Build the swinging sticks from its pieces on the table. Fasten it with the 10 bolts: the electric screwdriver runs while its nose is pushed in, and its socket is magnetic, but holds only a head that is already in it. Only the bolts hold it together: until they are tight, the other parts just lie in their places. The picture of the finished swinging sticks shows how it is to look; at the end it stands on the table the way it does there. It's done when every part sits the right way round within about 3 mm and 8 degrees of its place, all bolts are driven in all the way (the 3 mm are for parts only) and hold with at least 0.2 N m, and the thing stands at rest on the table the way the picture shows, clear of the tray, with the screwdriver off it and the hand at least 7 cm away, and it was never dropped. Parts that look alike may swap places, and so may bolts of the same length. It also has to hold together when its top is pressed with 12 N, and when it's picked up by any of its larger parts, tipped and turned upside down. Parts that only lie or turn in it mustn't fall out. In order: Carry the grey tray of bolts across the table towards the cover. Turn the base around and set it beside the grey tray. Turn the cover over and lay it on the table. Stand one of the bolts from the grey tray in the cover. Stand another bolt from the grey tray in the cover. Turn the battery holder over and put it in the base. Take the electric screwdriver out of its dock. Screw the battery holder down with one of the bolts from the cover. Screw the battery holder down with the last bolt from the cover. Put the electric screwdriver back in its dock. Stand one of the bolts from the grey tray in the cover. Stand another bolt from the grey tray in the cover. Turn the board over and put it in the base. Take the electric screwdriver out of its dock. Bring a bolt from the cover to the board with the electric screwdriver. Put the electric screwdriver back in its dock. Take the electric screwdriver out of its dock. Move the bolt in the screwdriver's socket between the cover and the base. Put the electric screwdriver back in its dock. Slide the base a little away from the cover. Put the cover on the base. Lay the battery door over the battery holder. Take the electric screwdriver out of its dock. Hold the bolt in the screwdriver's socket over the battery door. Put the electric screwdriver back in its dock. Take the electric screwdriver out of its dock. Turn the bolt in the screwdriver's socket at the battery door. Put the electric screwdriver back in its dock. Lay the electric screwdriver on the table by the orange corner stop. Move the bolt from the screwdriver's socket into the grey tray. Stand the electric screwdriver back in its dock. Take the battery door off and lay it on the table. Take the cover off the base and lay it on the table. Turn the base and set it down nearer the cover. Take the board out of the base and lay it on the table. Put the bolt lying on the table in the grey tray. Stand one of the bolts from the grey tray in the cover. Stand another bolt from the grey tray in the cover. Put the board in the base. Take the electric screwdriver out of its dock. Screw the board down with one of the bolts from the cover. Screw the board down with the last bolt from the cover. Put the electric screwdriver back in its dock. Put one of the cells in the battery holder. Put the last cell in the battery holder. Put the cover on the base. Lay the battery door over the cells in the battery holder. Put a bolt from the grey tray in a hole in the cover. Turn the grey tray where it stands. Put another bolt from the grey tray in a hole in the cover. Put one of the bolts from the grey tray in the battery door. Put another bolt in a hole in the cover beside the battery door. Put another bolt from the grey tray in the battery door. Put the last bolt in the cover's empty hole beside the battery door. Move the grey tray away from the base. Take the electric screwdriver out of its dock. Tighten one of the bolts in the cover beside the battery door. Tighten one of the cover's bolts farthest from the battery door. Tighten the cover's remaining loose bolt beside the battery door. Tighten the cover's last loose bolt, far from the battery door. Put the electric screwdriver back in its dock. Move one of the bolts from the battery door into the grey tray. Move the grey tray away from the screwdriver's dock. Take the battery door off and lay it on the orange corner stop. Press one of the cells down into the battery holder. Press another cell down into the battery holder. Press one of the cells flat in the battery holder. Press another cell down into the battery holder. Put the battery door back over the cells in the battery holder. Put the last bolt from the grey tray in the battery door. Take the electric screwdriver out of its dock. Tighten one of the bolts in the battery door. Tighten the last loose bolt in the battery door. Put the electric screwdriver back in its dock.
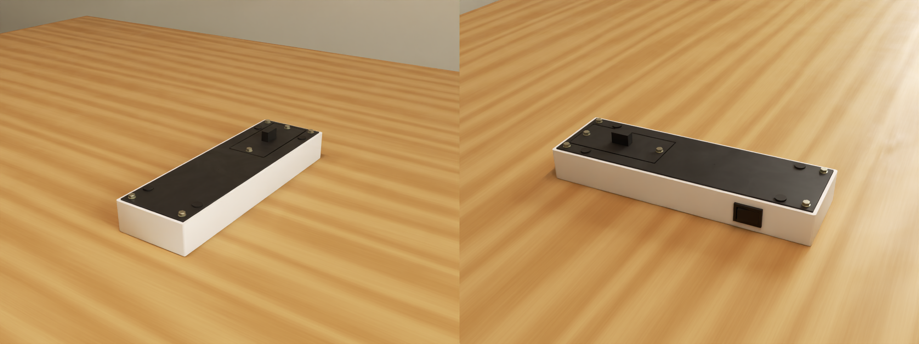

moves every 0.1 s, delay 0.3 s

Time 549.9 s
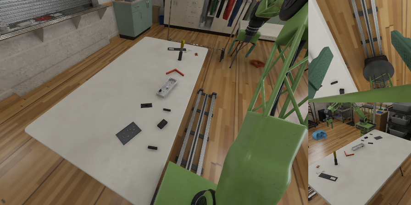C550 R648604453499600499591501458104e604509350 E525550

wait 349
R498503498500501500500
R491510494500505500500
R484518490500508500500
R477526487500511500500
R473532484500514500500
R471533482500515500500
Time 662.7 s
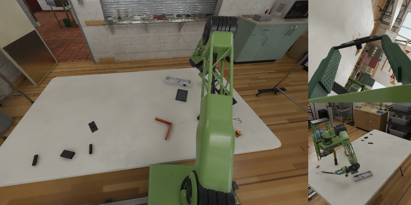C548 R629654449562544436558419500070e574544407 E502548

R497492510520505482500
R497492510520505482500
R497493511521504482500
R496492510522504483500
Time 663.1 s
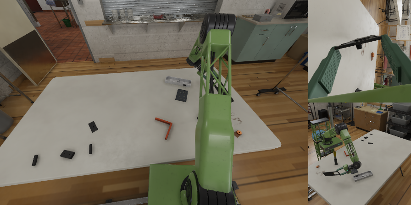C548 R627650454570544443531410470070e570542406 E502548

R496493510522504483500
R496494511522504484500
R496495511522504484500
R497495510523504485500
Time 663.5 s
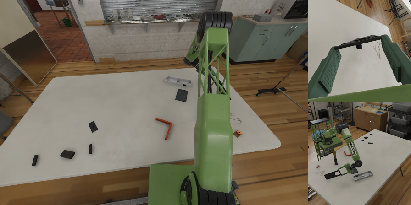C548 R626646458577541452504420440070e566540406 E502548

R497499511523503485500
R496500511523503485500
R496502511523503486500
R496503509523502487500
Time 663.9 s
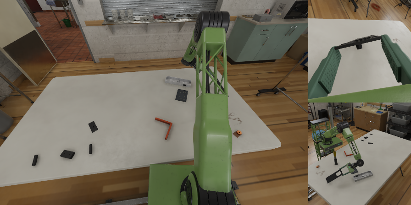C548 R625644463584537460483448416070e562540406 E502548

R496507507519501489500
R497512505512501493500
R496517504507501499500
R493521503504500504500
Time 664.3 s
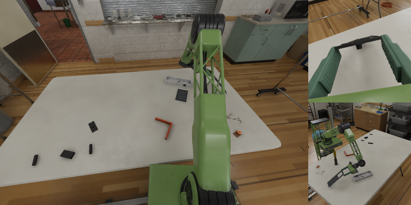C548 R623644468589531468471486405070e559542408 E502548

R490521503503500509500
R488520504504500513500
R488518504505500515500
R487518504505500516500
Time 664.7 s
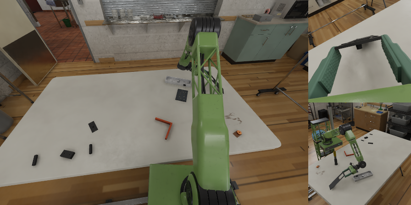C548 R621651470590532471470500405070e558547410 E502548

R487519504505500516500
R487519504505500516500
R488520504505500515500
R489521503505500515500
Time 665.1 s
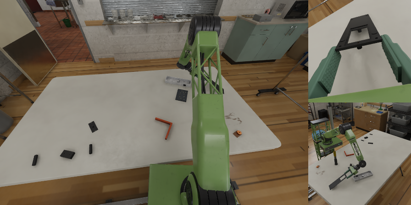C548 R615660472581551473469499405070e557544409 E502548

R490521503505500516500
R492521502505500516500
R493522502505500515500
R493522502505500515500
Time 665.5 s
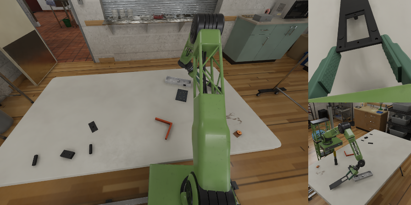C548 R610669473568570478470499405070e559542407 E502548

R494521502505500515500
R494520502504500515500
R495516502504500513500
R497511501503500509500
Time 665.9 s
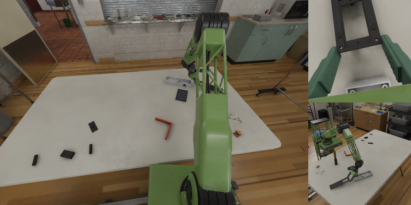C548 R606679475551585484470500405070e564541406 E502548

R498505500
R499502500501500502500
hold
R500500500
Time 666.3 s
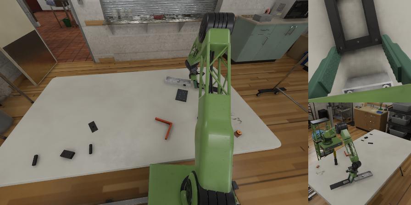C548 R604686476535593489470500405070e569541406 E502548

hold
hold
hold
hold
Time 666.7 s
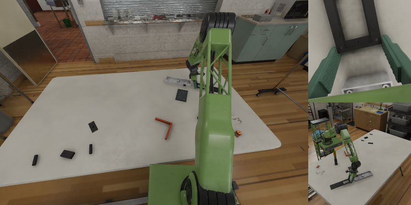C548 R603686476533594490470500405069e570541406 E502548

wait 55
R500500500500500500514
R500500500500500500507
hold
hold
R500497500
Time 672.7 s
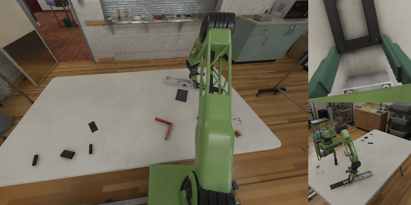C548 R604686476534594489470500405075e570541406 E502548

R500486500
R499476499500500502500
R495472495500499505500
R489477489500498510500
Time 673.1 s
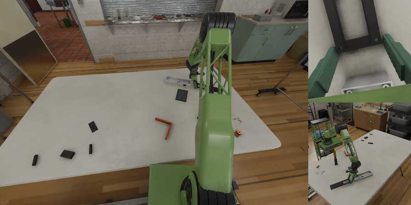C548 R603686476533594489470500405077e569540405 E502548

R482491479499497518500
R478503474499496523484
R476508474500496525500
R475507474501496526478
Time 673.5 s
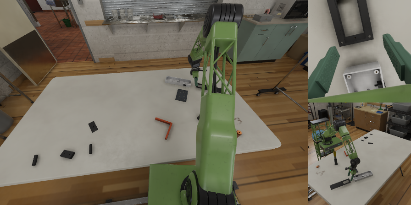C548 R601675473526596490472498404077e570532399 E502548

R474507474501495526500
R473506474501495526492
R474505473502495527500
R476503472502496528494
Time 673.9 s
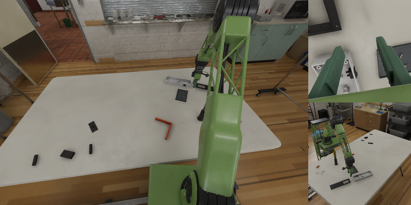C548 R590677462492599491481489402054e578526393 E502548

R475503472503496528500
R474504473504496528493
R474504473504496528500
R474502472504496528492
